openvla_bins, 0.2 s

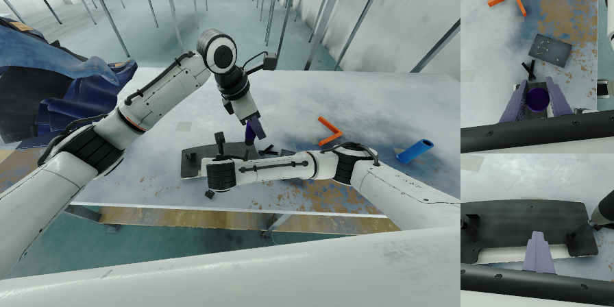R -13 30 593, 2 -6 100, 100 4 -2, 0. L 91 -74 484, 45 43 78, 19 81 -56, 37. Base. Head -6 54. Camera 529, 0 -59 -81

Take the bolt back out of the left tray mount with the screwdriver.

128 128 128 128 128 128 0 131 129 127 129 125 130 53 128 128 128 128 128
